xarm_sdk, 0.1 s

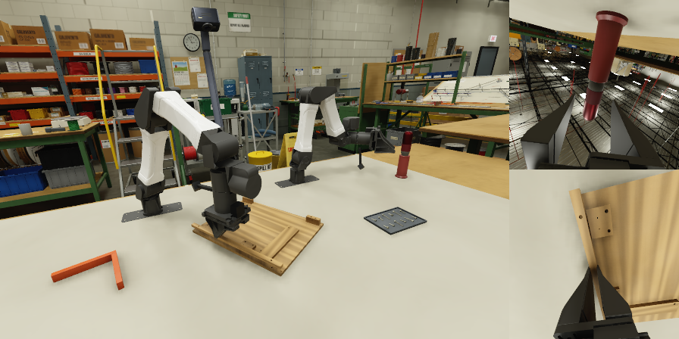R 345 -129 794, -1 0 -100, -51 86 0, 10. L 196 693 880, 76 65 0, -65 76 0, 62. Camera 891 -222 1161, -88 34 -33, 38 93 -5
right.set_servo_cartesian([344.8, -129.1, 794.1, 179.8, -0.2, -149.5])
right.set_gripper_position(118)
left.set_servo_cartesian([196.2, 693.0, 880.1, 117.6, 89.7, 157.8])
left.set_gripper_position(700)

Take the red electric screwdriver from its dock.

right.set_gripper_position(62)
left.set_servo_cartesian([195.4, 696.4, 876.8, 255.3, 89.5, -64.4])
